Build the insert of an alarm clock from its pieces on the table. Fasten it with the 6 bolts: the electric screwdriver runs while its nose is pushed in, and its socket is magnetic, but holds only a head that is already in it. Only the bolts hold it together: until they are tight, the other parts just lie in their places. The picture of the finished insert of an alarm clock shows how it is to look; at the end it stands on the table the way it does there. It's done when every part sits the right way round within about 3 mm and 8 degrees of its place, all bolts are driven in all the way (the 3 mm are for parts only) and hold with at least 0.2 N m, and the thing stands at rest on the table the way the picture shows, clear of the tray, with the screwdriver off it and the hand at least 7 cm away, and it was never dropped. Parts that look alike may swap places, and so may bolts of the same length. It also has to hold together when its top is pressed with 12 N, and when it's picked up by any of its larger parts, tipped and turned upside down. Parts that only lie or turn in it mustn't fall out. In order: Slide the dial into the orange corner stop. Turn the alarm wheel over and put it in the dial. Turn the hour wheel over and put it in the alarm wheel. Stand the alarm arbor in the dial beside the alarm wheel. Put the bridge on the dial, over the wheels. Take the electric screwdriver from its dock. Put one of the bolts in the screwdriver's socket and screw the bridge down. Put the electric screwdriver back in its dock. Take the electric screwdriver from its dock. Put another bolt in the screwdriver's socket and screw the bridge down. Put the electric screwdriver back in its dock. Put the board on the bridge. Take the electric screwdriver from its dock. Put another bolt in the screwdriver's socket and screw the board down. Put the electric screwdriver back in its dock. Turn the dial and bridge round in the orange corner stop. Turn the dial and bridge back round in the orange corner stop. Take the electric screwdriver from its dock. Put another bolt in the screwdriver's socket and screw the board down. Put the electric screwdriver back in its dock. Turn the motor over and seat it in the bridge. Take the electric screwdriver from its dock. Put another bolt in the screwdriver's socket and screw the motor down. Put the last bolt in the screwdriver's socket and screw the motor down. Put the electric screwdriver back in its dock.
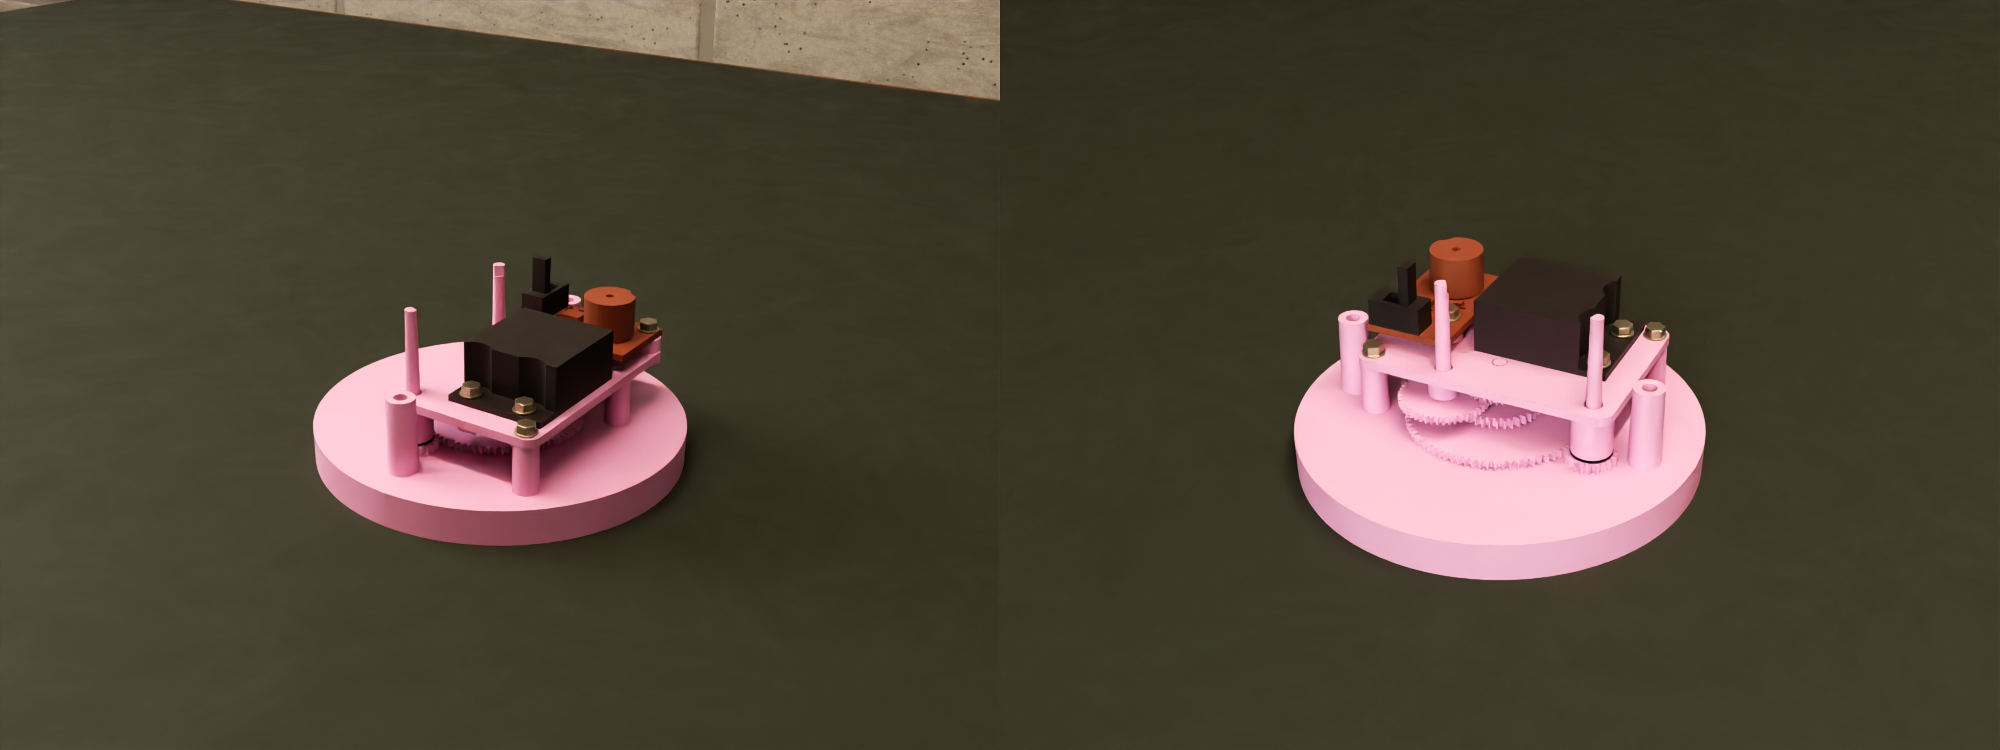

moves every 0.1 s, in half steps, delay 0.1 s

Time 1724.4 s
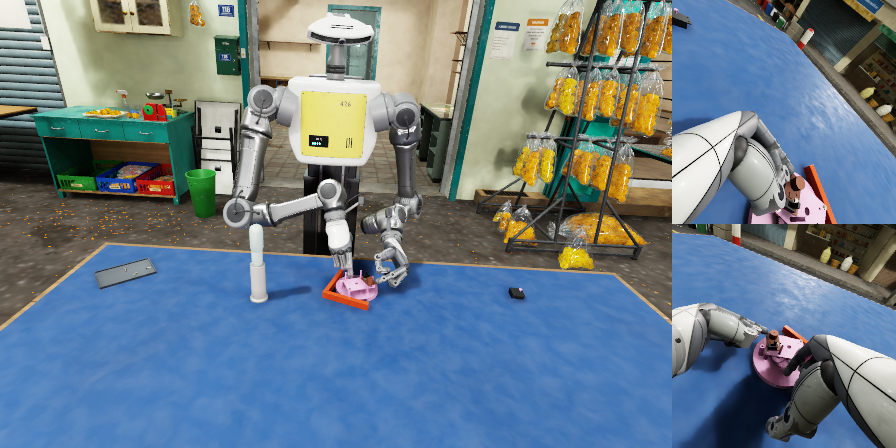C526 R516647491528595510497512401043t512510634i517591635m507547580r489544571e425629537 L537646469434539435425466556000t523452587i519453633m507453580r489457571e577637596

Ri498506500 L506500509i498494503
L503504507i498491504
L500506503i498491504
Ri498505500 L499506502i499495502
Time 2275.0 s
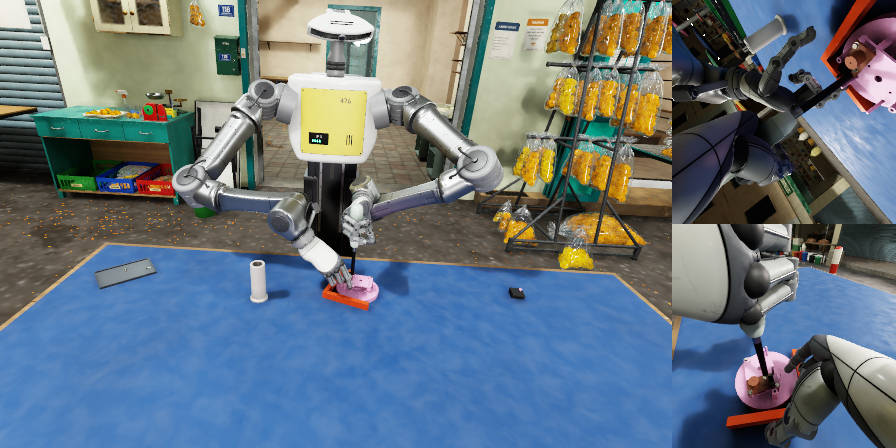C526 R506641469528585544567515427053t511504634i516599636m506547580r489543571e398595511 L525607460551510414586486549000t519449633i517435634m507459578r490464570e599567493

R478462500496502502500 L493456500502502501500t500497499e500470490
R455460495493506503500 L475448494502506501500t500497499
R435460491489508505500 L452446488501510498500t500497499
R419462490488508506500 L433448485501514498500t500497499
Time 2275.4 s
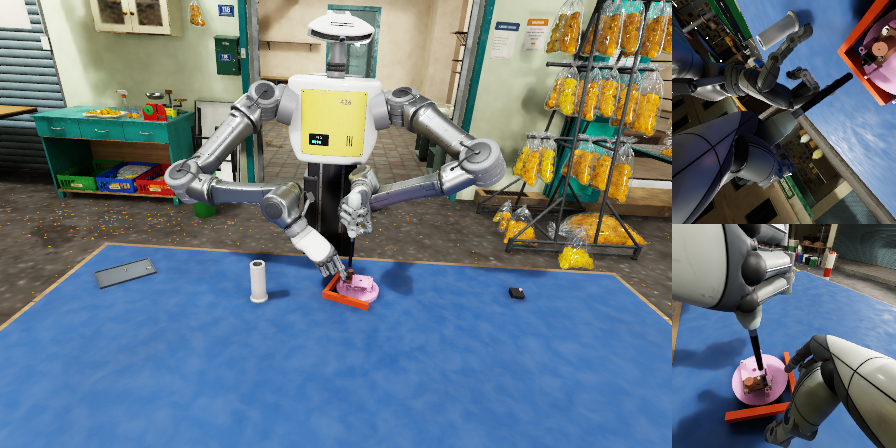C526 R499634468528587540564514425053t511504634i516599636m506547580r489543571e393592511 L521598459548511413587486547000t519449633i517435634m507459578r490464570e599562491

R411466491488510506500 L422456482502518501500t500497499e460462474
R406470491485510507500e433462536 L414464484503520502500t500498499
R407472486484510509500 L408470485502522501500t500498499
R407478486484512509500 L409474483502522501500t500498499
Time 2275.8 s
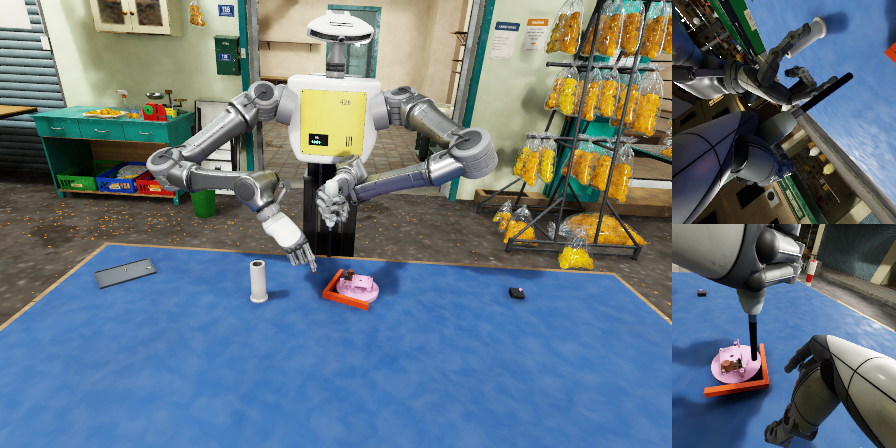C526 R479627464526592528558508419053t511504634i516599636m506547580r489543571e378585518 L503589455537511408593485535000t519449633i517435634m507459578r490464570e589554485

R406486488484512509500 L410480479504522501500t500497499e457474485
R403488486484512509500 L408478475504524501500t500497499
R401490482484512509500 L405480475502524501500t500497499e454472485
R401488482484512509500 L405490475502524501500t500498499
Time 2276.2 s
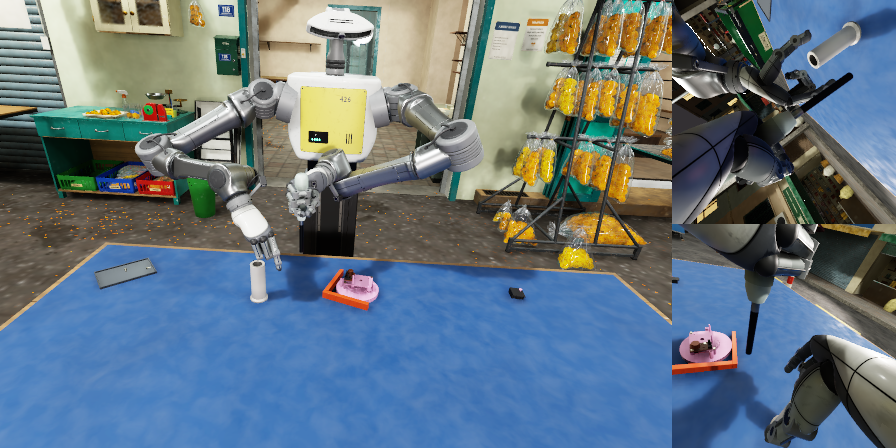C526 R458624460522596514550501413053t511504634i516599636m506547580r489543571e366578529 L482585449522512403597484520000t519449633i517435634m507459578r490464570e578549482

R402482480484512509500 L404496477504524501500t500498499
R405480482484512509500 L411506477504522501500t500498499e456494493
R408484485484512509500 L423516478503522502500t500498499
R407492486484512509500 L444516483502516501500t500498499
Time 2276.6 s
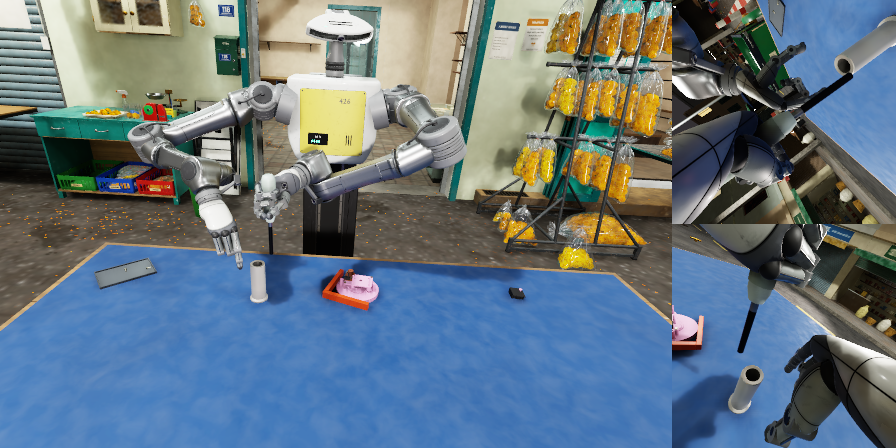C526 R436621455517598501542493409053t511504634i516599636m506547580r489543571e356572540 L461586444507513401599484505000t519449633i517435634m507459578r490464570e567547479

R404504487484512509500 L466514489502512501500
R406510488484512509500 L485506494t500498500
R413512488485512507500
R429512490488510506500 L503498502
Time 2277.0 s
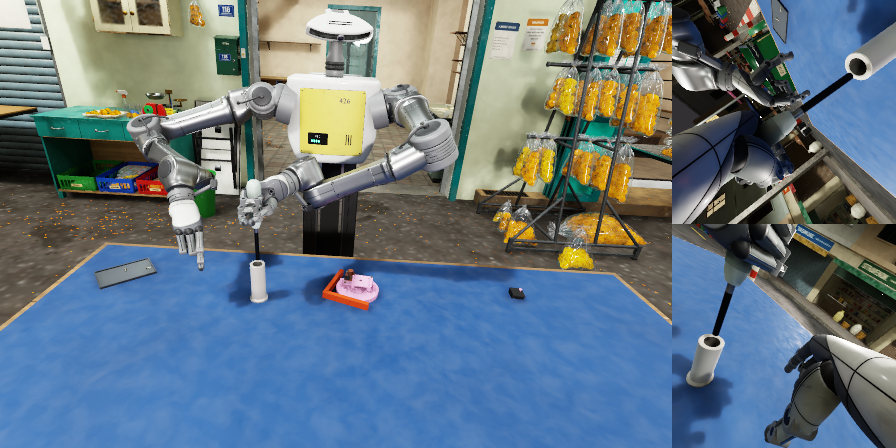C526 R415622452511599488534485407053t511504634i516599636m506547580r489543571e350567552 L454589441500513401599484498000t519449633i517435634m507459578r490464570e562549479

R446510494491508506500 Lt500497499
R468506497492506504500 Lt500497499
R484500499 Lt500497499
Lt500497499
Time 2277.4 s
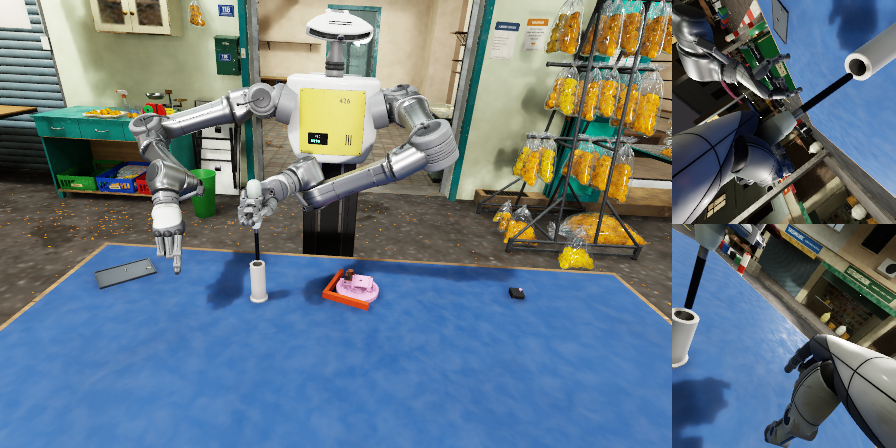C526 R404624450508598482530480407053t511504634i516599636m506547580r489543571e349568558 L454589441500514401599484498000t519449633i517435634m507459578r490464570e562549479

Lt500497499
Lt500497499
Lt500497499
Lt500497499
Lt500497499
Lt500497499
Lt500497499
Lt500497499
Lt500497499
Lt500497499
Lt500497499
Lt500497499
Lt500497499
Lt500497499
Lt500497499
Lt500497499
Lt500497499
Lt500497499
Lt500497499
L501500506t500497499e496494499
L500504507t500497499
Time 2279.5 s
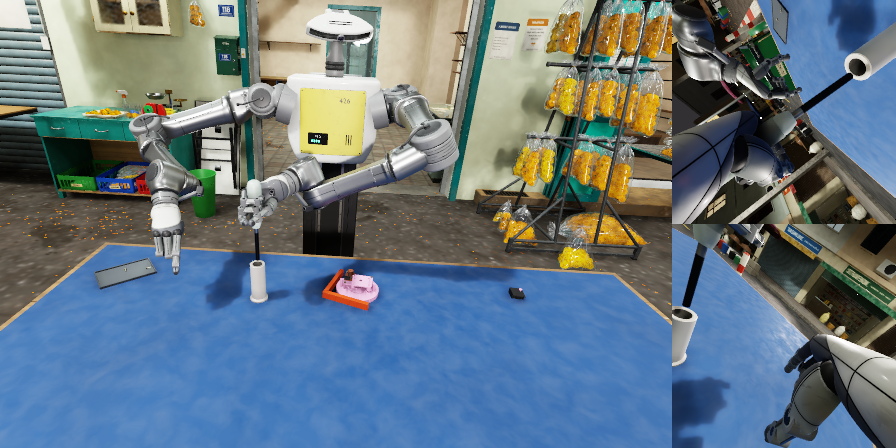C526 R404624449507598481530480407053t511504634i516599636m506547580r489543571e349568558 L454589441500514401599484498000t519449633i517435634m507459578r490464570e562549479

L500510507t500497499
L500516507503500500500t500497499
L498518506t500497499
L499516504t500497499
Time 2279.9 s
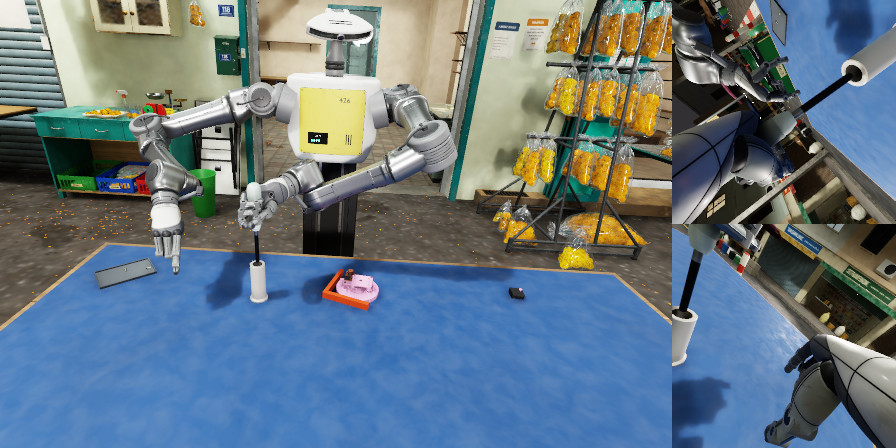C526 R404624449507598481530480407053t511504634i516599636m506547580r489543571e349568558 L453592442500514401599484498000t519449633i517435634m507459578r490464570e561550479

L500514503t500497499
L500510503t500497499
L502506501t500497499
Lt500497499
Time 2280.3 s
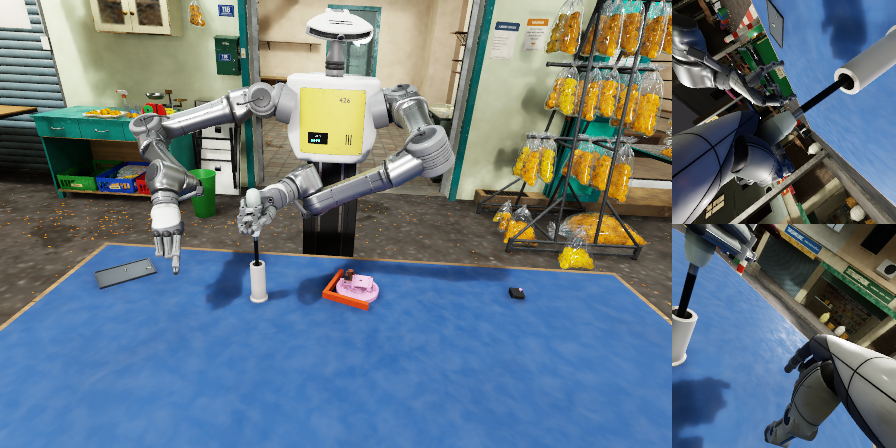C526 R404624449507598481530480407053t511504634i516599636m506547580r489543571e349568558 L453595443500514401599484498000t519449633i517435634m507459578r490464570e560553480

L502498501t500497499
Lt500497499
Lt500497499
Lt500497499
Lt500497499
L503498502t500497499
L503506502t500497499
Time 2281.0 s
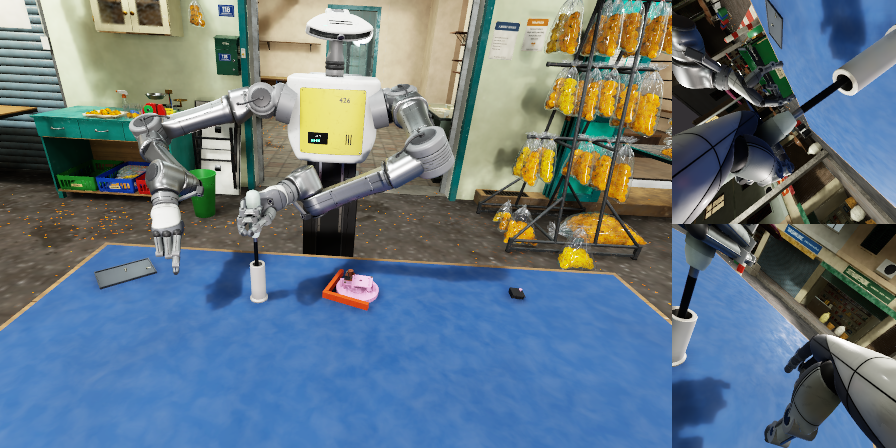C526 R404624449507598481530480407053t511504634i516599636m506547580r489543571e349568558 L453596442500514401599484497000t519449633i517435634m507459578r490464570e560554480

L503518502t500497499
L503536502t500497499e497526505
L503552502500502503500t500497499
L503560500t500497499e496542509
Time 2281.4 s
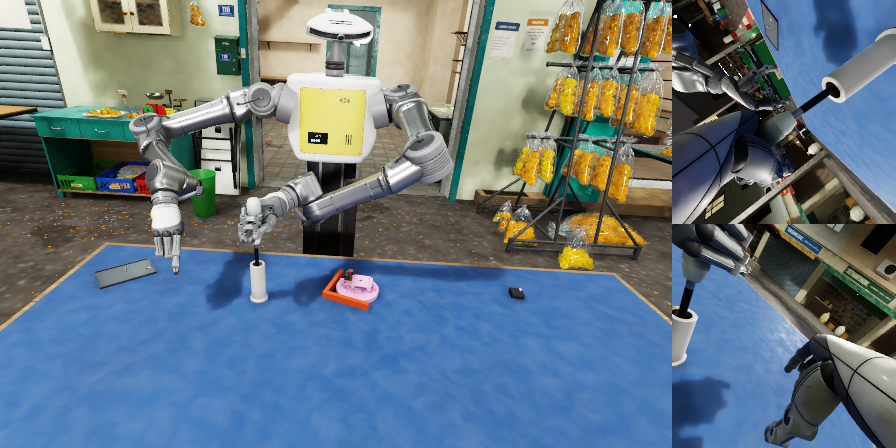C526 R404624449507598481530480407053t511504634i516599636m506547580r489543571e349568558 L453602442500514401599484497000t519449633i517435634m507459578r490464570e560557480

L506560499t500497499
L506546499t500497499
L505534503t500497499
L505518503t500497499
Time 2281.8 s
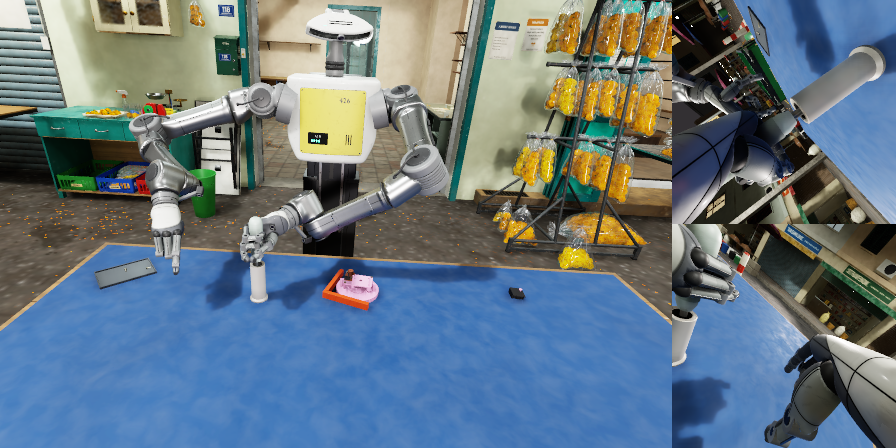C526 R404624449507598481530480407053t511504634i516599636m506547580r489543571e349568558 L453614441499514401599485497000t519449633i517435634m507459578r490464570e560566482

L503508502t500497499
Lt500497499
L502500504t500497499
Lt500497499
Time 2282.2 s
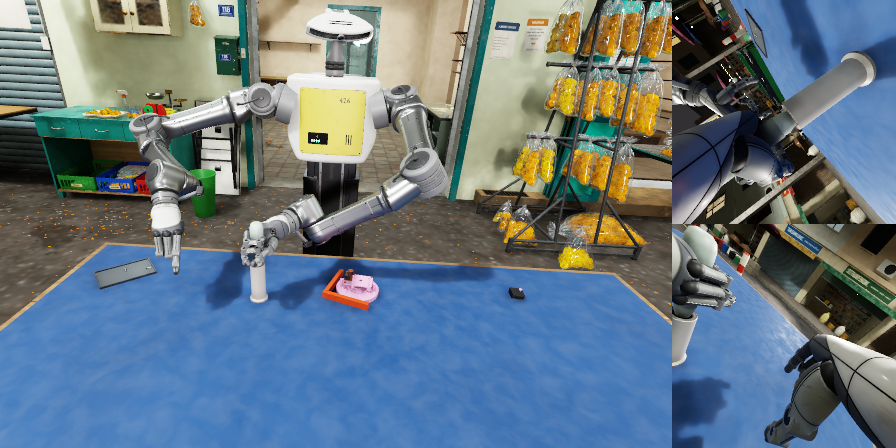C526 R404624449507598481530480407053t511504634i516599636m506547580r489543571e349568558 L454616442499514401599485497000t519449633i517435634m507459578r490464570e560569483

Lt500497499
Lt500497499
Lt500497499
Lt500497499
Lt500497499
L500500503t500497499
L500502503t500497499
L499502504t500497499
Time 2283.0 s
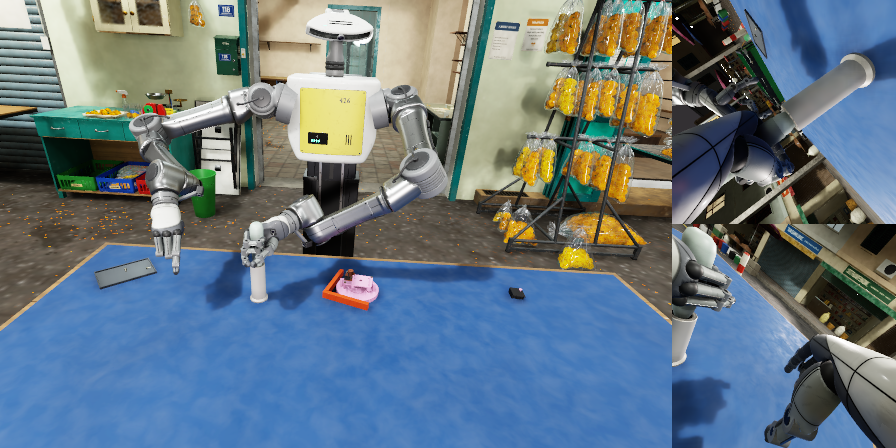C526 R404624449507598481530480407053t511504634i516599636m506547580r489543571e349568558 L453617442499514401599485497000t519449633i517435634m507459578r490464570e560569483

L502502504t500497499
L503504502t500497499
L503506502t500497499
L502504504t500497499
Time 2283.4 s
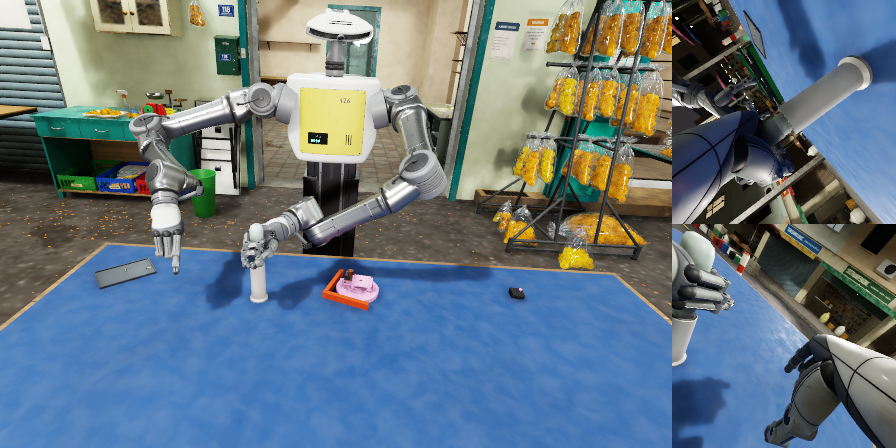C526 R404624449507598481530480407053t511504634i516599636m506547580r489543571e349568558 L453618442499514401599485497000t519449633i517435634m507459578r490464570e560570484

L502504504t500497499e494498498
Lt500497499
L502498501t500497499
L503498502t500497499
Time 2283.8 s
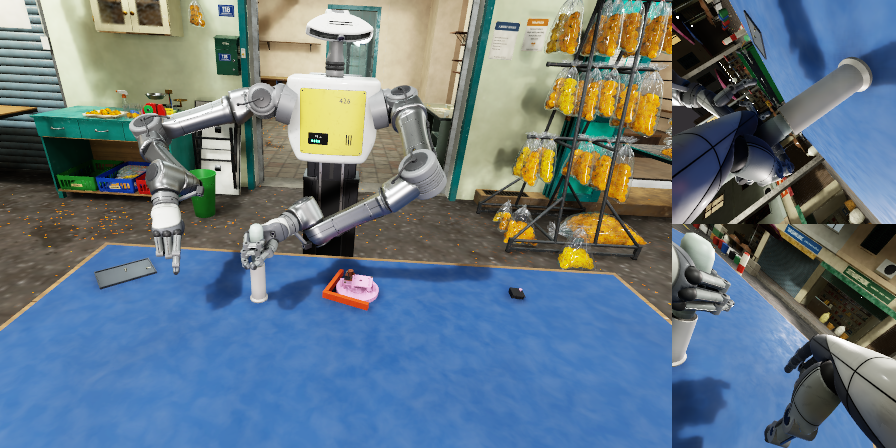C526 R404624450507598481530480407053t511504634i516599636m506547580r489543571e349568558 L453618442499515401599485497000t519449633i517435634m507459578r490464570e559570483

Lt500497499
Lt500497499
Lt500497499
Lt500497499
Lt500497499
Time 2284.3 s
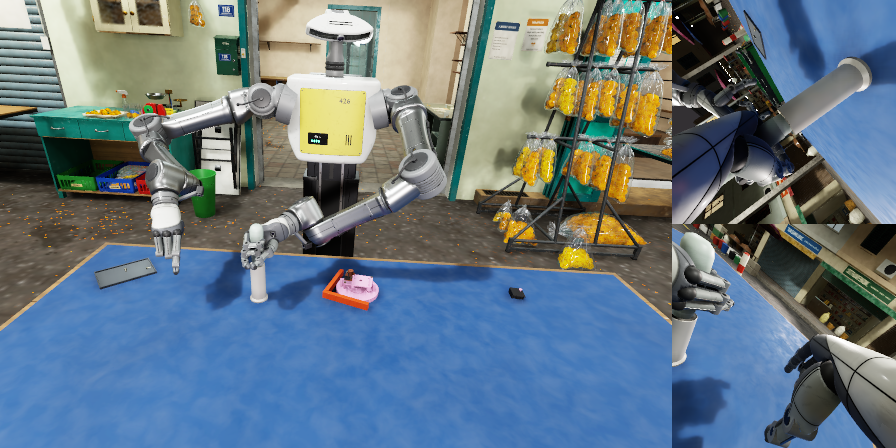C526 R404624449507598481530480407053t511504634i516599636m506547580r489543571e349568558 L453618442499515401599485497000t519449633i517435634m507459578r490464570e559569483

Lt500497499
Lt500497499
Lt500497499
Lt500497499
Lt500497499
Lt500497499
Lt500497499
Lt500497499
Lt500497499
Lt500497499
Lt500497499
Lt500498499
Lt500498499
Lt500498499
Lt500497499
Lt500497499
Lt500497499
Lt500498499
Lt500498499
Lt500498499i500501500m500499497
Lt498509502i500493502m500499505r500497498
Lt495524505i502474504m499489531r499499515
Lt492548503i506460502m498462552r497476550
Lt492551498i505465499m496441548r496444559
Li506478497m500441526r498431542
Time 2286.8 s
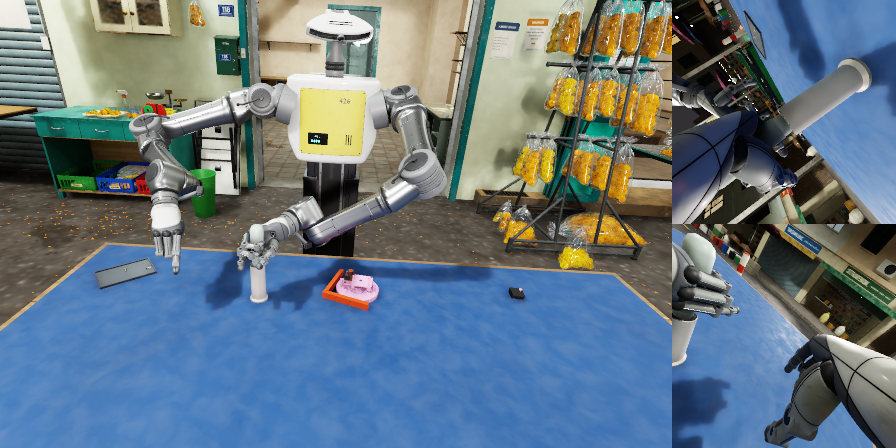C526 R404624450507598481530480407053t511504634i516599636m506547580r489543571e349568558 L454619442499515401599485497027t514472638i519410638m506449610r489463591e559570483

Lt497519496m503464506r501450513
Lm503484500
Lm501494499r501488498
hold
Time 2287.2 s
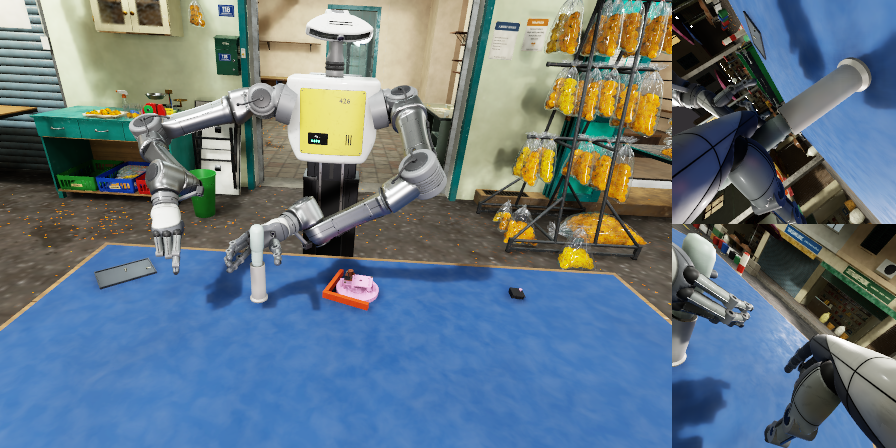C526 R404624449507598481530480407053t511504634i516599636m506547580r489543571e349568558 L453618442499515401599485497104t509510633i525388635m506390636r488395633e559570483

L501496506
L502494514
L502492528
L502492543
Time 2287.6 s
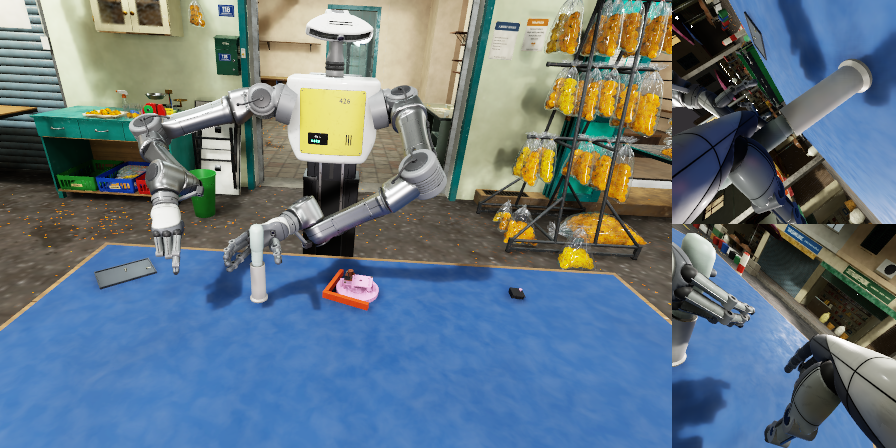C526 R404624449507598481530480407053t511504634i516599636m506547580r489543571e349568558 L453618443499515401599485497104t509510633i525388635m506387635r488387631e559570483

L502490553
L504488557
L504488557
L504488557e490508503
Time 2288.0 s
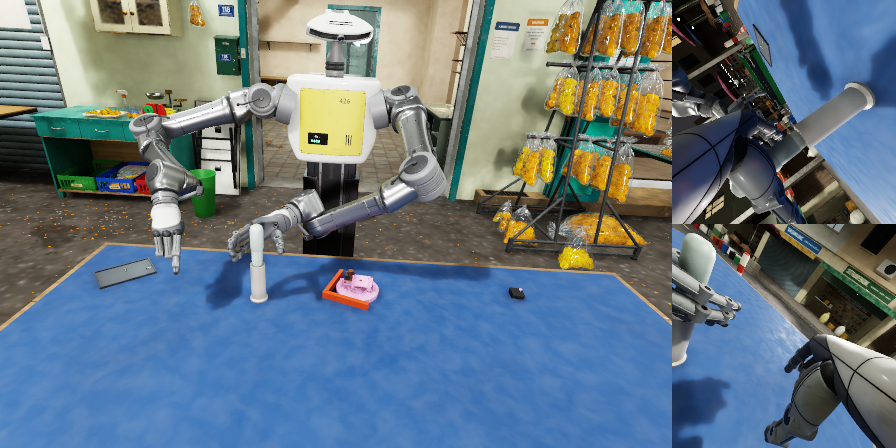C526 R404624450508598481530480407053t511504634i516599636m506547580r489543571e349568558 L454616453499515401599485496104t509510633i525388635m506387635r488387631e560572484

L503488556
L503490556
L506492548
L506494536
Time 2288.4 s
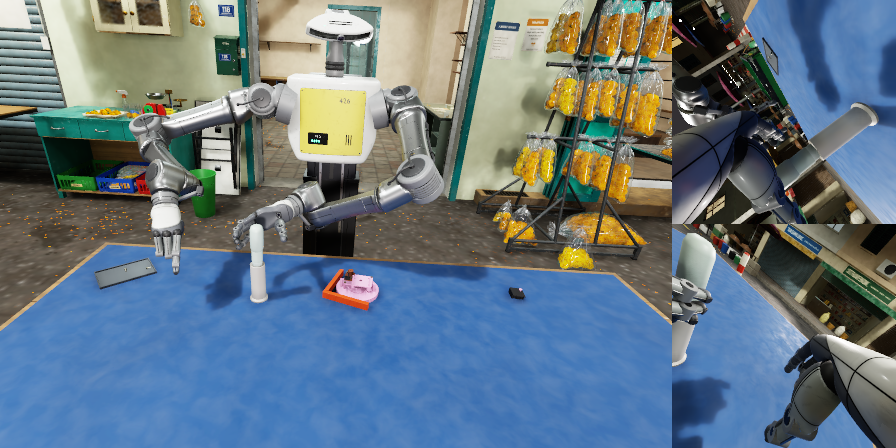C526 R404624449507598481530480407053t511504634i516599636m506547580r489543571e349568558 L454614465499515401599485496104t509510633i525388635m506387635r488387631e558574485

L504496522e492500501
L502498511
L501498506
hold
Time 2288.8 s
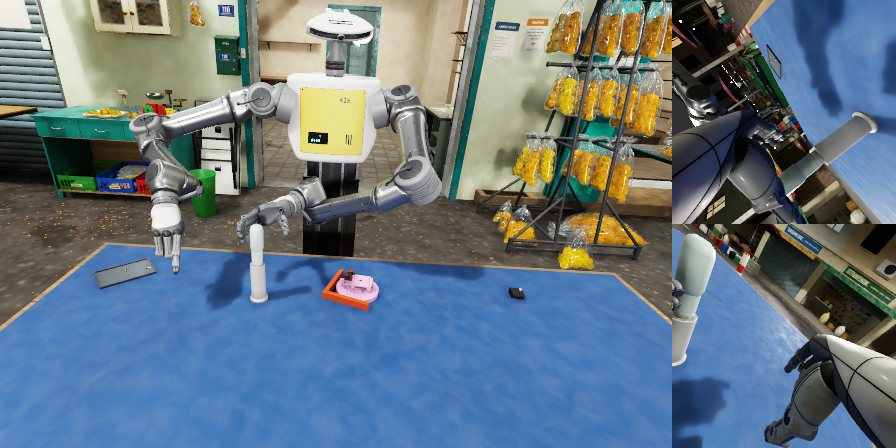C526 R404624449507598481530480407053t511504634i516599636m506547580r489543571e349568558 L455614470499515401599485497104t509510633i525388635m506387635r488387631e557575486

hold
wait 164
Li499500500m500504500
Li497500500m499525497r500517501
Li494500500m499553478r499546491
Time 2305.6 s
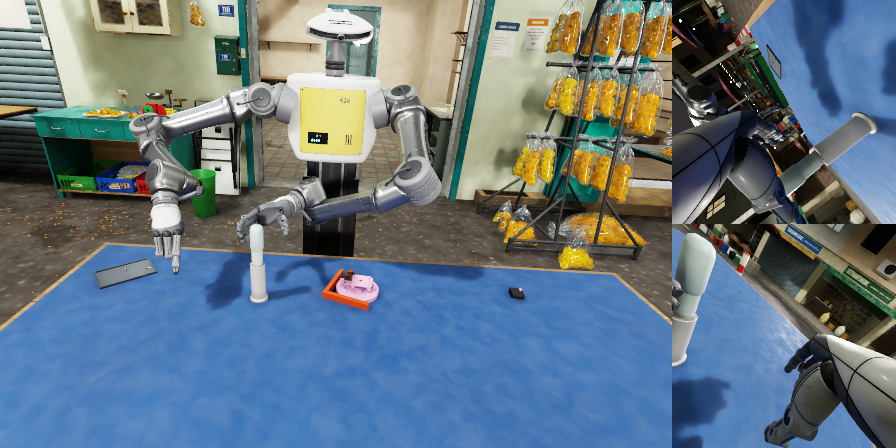C526 R404624449507598481530480407053t511504634i516599636m506547580r489543571e349568558 L455614471499515401599485497104t509510633i525388635m506388635r488387631e557575486

Li493500499m500555457r500566460
Lm501536454r501550443
Lm501514471r502521452
Lm501504490
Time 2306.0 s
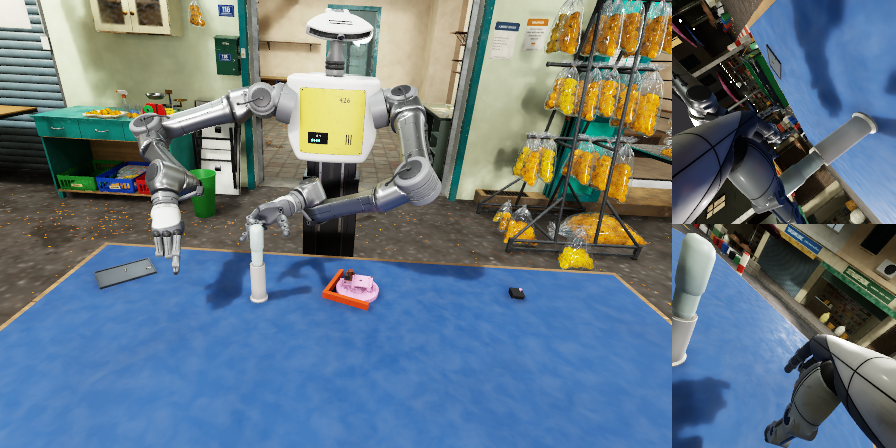C526 R404624449507598481530480407053t511504634i516599636m506547580r489543571e349568558 L455614471499515401599485497075t509510633i517388634m506449595r488454595e557575486

Lm501502494
hold
Lm500500496r500500499
hold
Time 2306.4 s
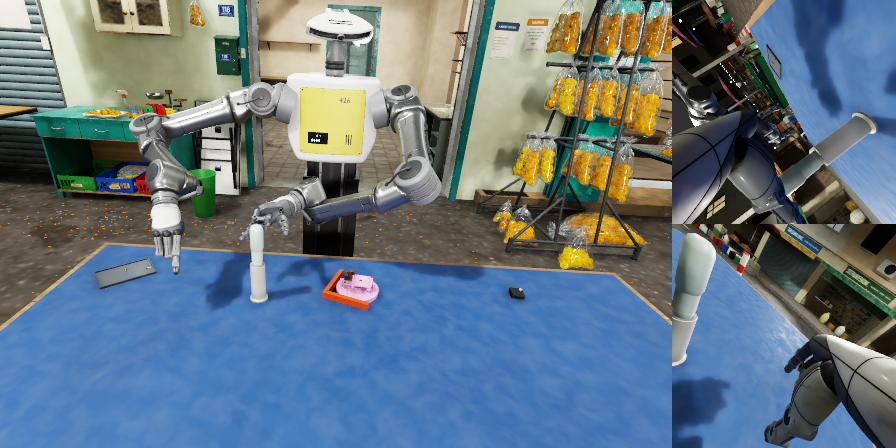C526 R404624449507598481530480407053t511504634i516599636m506547580r489543571e349568558 L455614471499515401599485497073t509510633i517388634m507453582r489456572e557575486

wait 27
L503500502t501495501i500508502
L510502502502496504500t501493501i499510502
L518504503506490509500
L529506503510482514500t501496500i500505500
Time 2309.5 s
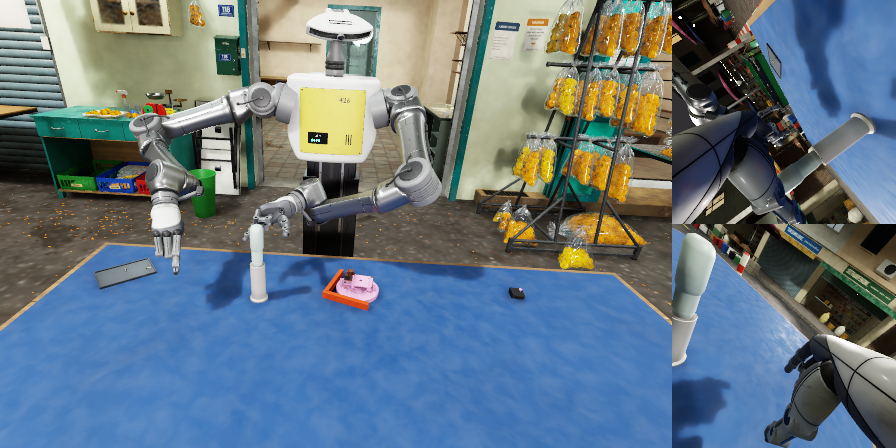C526 R404624449507598481530480407053t511504634i516599636m506547580r489543571e349568558 L456614471501516401599487499064t510504634i516396636m507453580r489456571e558576486

L537508504512478518500t500497500i500503500
L543512505515476520500t500496500i500503500
L546512508516474523500t501496500i500504500e521542522
L548512509514472522500
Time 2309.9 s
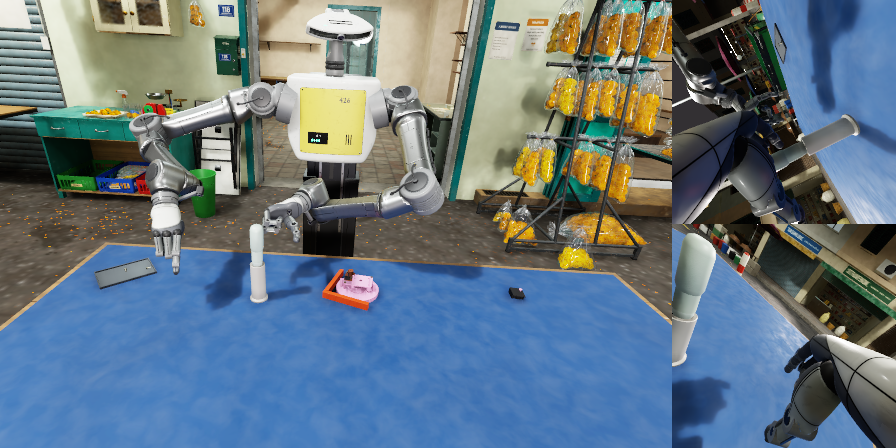C526 R404624449508598481530480407053t511504634i516599636m506547580r489543571e349568558 L464617471514527405599500514057t510500634i516400636m507453580r489456571e562584490

L546512508514472522500t500496500i500503500
L547510506514472522500t501496500i500504500
L548510504514472522500t501496500
L549510503514474522500t501496500i500503500e525530527
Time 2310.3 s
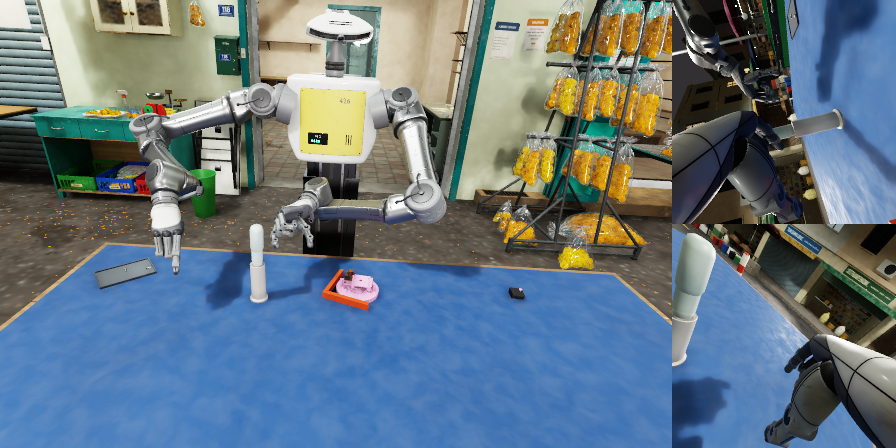C526 R404624449508598481530480407053t511504634i516599636m506547580r489543571e349568558 L475620472527541413593514535050t511495634i516405636m507453580r489456571e568593496

L549510503514474522500t501496500i500504500
L549510503516472523500t501496500
L549510503517472521500t501496500i500504500
L549510503515472520500t501496500i500504500e525524527
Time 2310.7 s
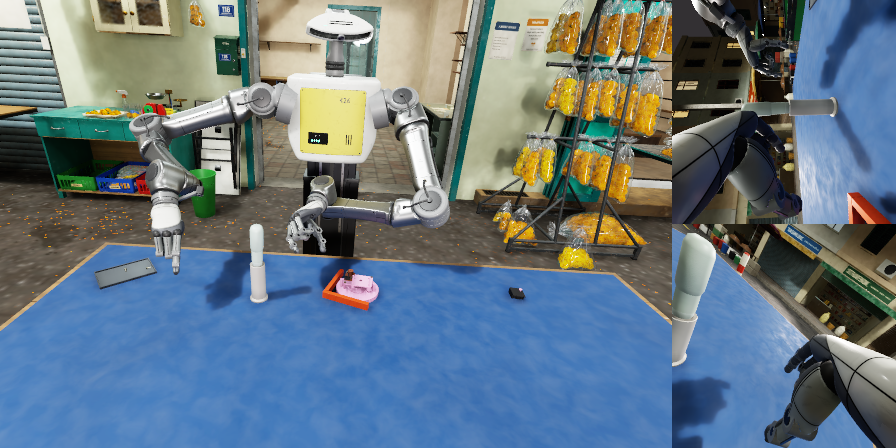C526 R404624449508598481530480407053t511504634i516599636m506547580r489543571e349568558 L486623473535557425580523555043t512491634i516410636m507453580r489456571e574601503

L548512502514474522500i500504500
L546512500514474522500t500497500i500504500
L548512502514472522500t500497500i500505500
L549510503514472522500i500505500
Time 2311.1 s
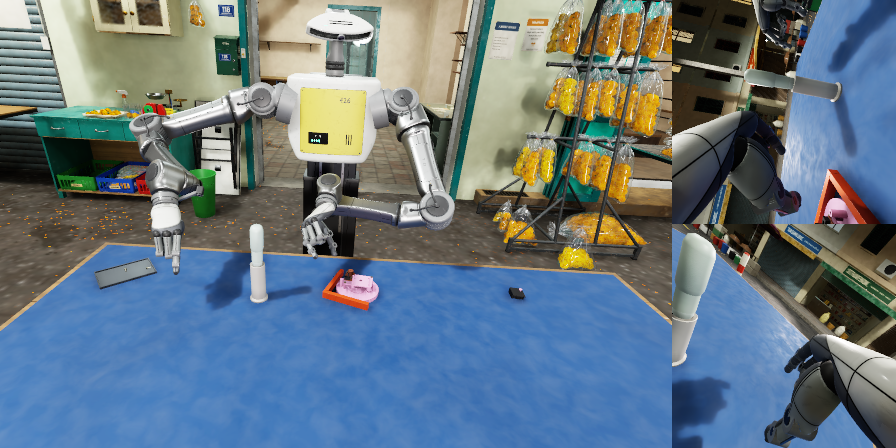C526 R404624449507598481530480407053t511504634i516599636m506547580r489543571e349568558 L497626473537571440563528572037t512487634i516414636m507453580r489456571e580606509

L551510504514474522500t500498500i500506500e530518531
L553510505515474520500t500498500i500506500
L553508505517472521500t500497500i500506500
L551510504516472523500t501497500i500506500
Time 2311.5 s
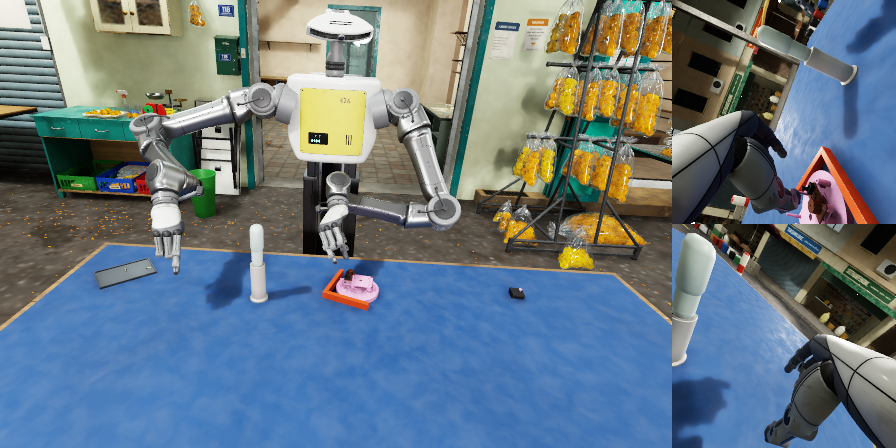C526 R404624449508598481530480407053t511504634i516599636m506547580r489543571e349568558 L508630474535583457543527586031t513484634i516421636m507453580r489456571e587611517

L550512506514474522500t501496500i500506500e529512535
L550512506514474522500t501496500i500506500
L549512503515474520500t501496500i500507499
L550512501515472520500t501496500i500507499
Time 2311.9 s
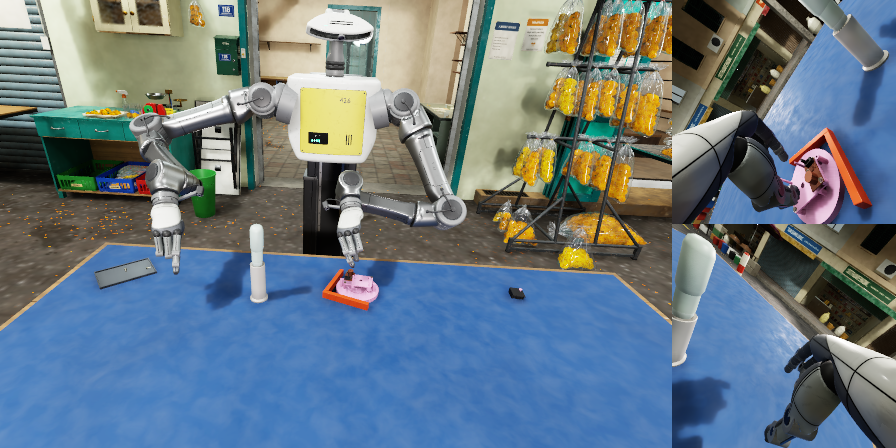C526 R404624449507598481530480407053t511504634i516599636m506547580r489543571e349568558 L518633475526593474520522596023t514480634i517428636m507453580r489456571e594614526

L550512501514472522500t501495500i500506500
L549514503514474522500e528506537
L551516504515474520500t501496500i501504500
L554514503515474520500t501496500i501506500
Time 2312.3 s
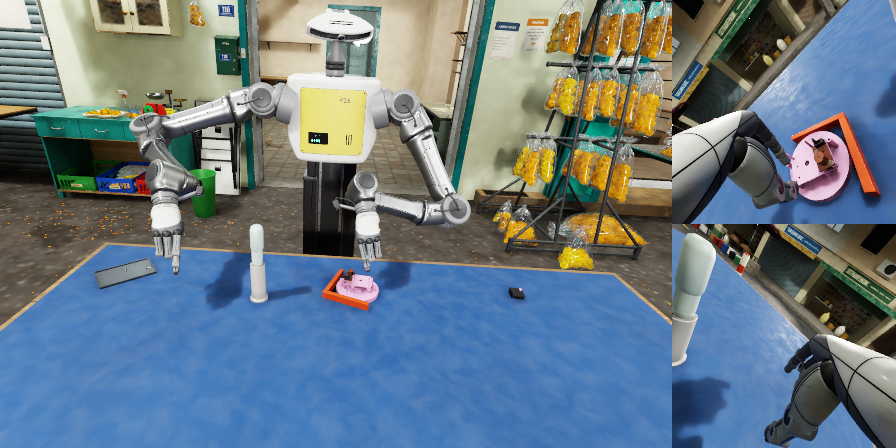C526 R404624450508598481530480407053t511504634i516599636m506547580r489543571e349568558 L529637476514598489497512599015t514475634i517435636m507453580r489456571e600617535

L551516504513476519500t501496500
L544522504510480517500t501495500i500505500
L530530502506486512500t501495500i501506499e519502528
L519536501504492505500t501495500
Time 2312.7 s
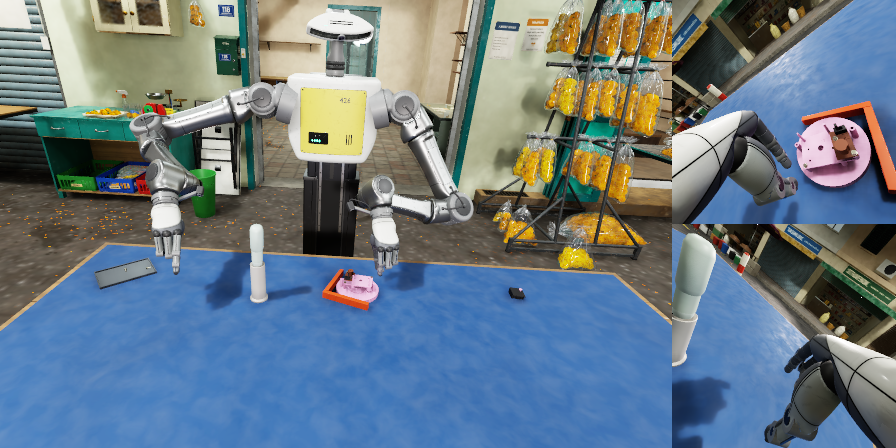C526 R404624450508598481530480407053t511504634i516599636m506547580r489543571e349568558 L538642477501600500480500598006t515470634i518441636m507453580r489456571e605618544

L508534499502496501500t500496500i500503500
L502524501t501496500
L500514503t501496500
Lt501496501
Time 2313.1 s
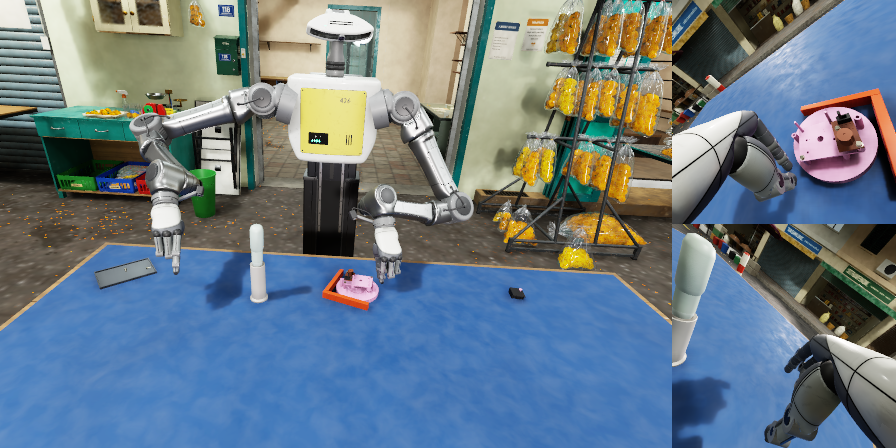C526 R404624449507598481530480407053t511504634i516599636m506547580r489543571e349568558 L540648477500600502477498597000t516464634i518445636m507453580r489456571e606619547

Lt501496500
Lt501495500
Lt501494500
hold
